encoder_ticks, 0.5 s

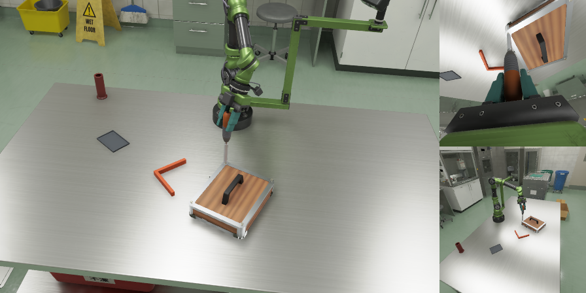R joints -37 -6 -24 119 -44 64 48, 354 -2 232, 31 -26 -91, 64 77 0, 33. Camera 1494 81 1092, -76 -7 -64, -11 99 3
1629,1976,1773,3400,1546,2782,2596,33

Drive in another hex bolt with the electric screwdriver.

1628,1976,1777,3385,1544,2801,2587,23
